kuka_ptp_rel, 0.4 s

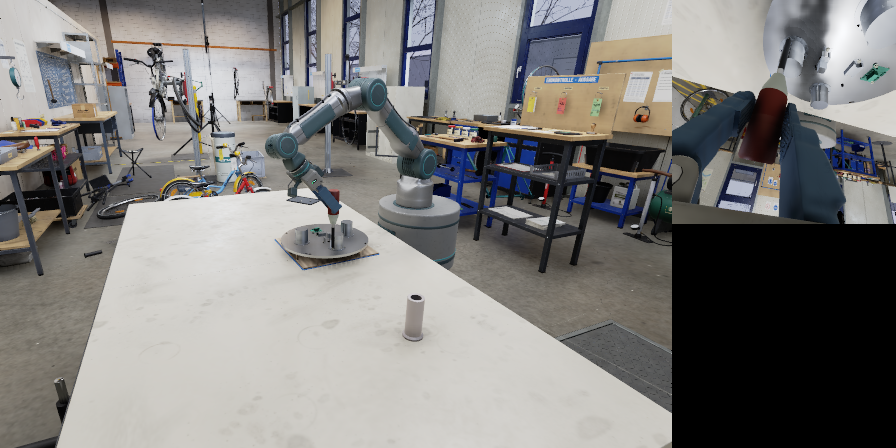R joints -19 44 74 12 100 -163, 498 219 183, -63 -1 -77, 0 -100 0, 37. Torso joints 87. Base. Camera 941 1300 530, -37 -87 -33, -92 39 1

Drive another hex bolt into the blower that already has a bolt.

PTP_REL {A1 0.06, A2 0.21, A3 0.11, A4 -0.04, A5 -0.30, A6 -0.12}
GRIP(27.5)
